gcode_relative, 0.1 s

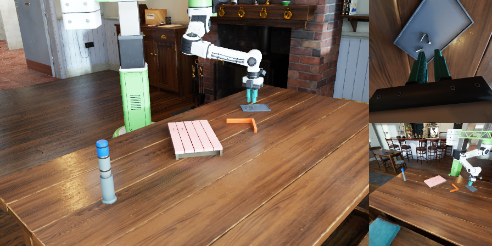R 540 -445 57, -1 1 -100, 76 -65 -1, 18. Base. Camera 47 -2172 625, 7 93 -36, 100 -9 -3

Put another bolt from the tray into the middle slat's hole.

G91 G1 X0.4 Y-0.6 Z-3.8
